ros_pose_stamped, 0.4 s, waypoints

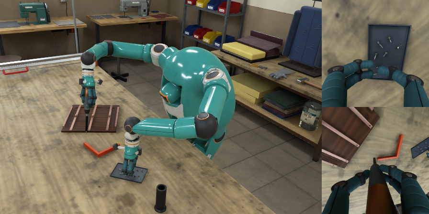R 527 -190 189, 20 30 -94, -24 94 25, 19, tips 0 -19 144, 12 17 145, -12 19 145. L 490 217 34, 5 1 -100, -74 -67 -5, 6, tips 0 12 129, 12 -11 131, -12 -11 130. Base. Camera 950 1110 890, -49 -73 -47, -84 54 5
right_pose: {position: {x: 0.5269, y: -0.1898, z: 0.1885}, orientation: {x: -0.108, y: 0.978, z: 0.138, w: 0.115}}
right_gripper: {position: 0.0193}
right_thumb: {thumb_x: 0.0000, thumb_y: -0.0187, thumb_z: 0.1438}
right_index: {index_x: 0.0115, index_y: 0.0166, index_z: 0.1450}
right_middle: {middle_x: -0.0115, middle_y: 0.0188, middle_z: 0.1452}
left_pose: {position: {x: 0.4899, y: 0.2172, z: 0.0338}, orientation: {x: -0.913, y: 0.407, z: -0.020, w: 0.016}}
left_gripper: {position: 0.0061}
left_thumb: {thumb_x: 0.0000, thumb_y: 0.0121, thumb_z: 0.1292}
left_index: {index_x: 0.0115, index_y: -0.0113, index_z: 0.1306}
left_middle: {middle_x: -0.0115, middle_y: -0.0109, middle_z: 0.1305}
base: {forward: 0.0000, left: 0.0000, turn_left: 0.000}

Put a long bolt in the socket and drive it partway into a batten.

right_pose: {position: {x: 0.5921, y: -0.2840, z: 0.2002}, orientation: {x: 0.121, y: 0.990, z: 0.054, w: 0.052}}
right_gripper: {position: 0.0047}
right_thumb: {thumb_x: 0.0000, thumb_y: 0.0091, thumb_z: 0.1290}
right_index: {index_x: 0.0115, index_y: -0.0023, index_z: 0.1370}
right_middle: {middle_x: -0.0115, middle_y: -0.0046, middle_z: 0.1350}
left_pose: {position: {x: 0.4911, y: 0.2216, z: 0.0340}, orientation: {x: -0.911, y: 0.410, z: -0.016, w: 0.036}}
left_gripper: {position: 0.0062}
left_index: {index_x: 0.0115, index_y: -0.0115, index_z: 0.1305}
left_middle: {middle_x: -0.0115, middle_y: -0.0111, middle_z: 0.1304}
base: {forward: -0.0001, left: 0.0002, turn_left: 0.000}
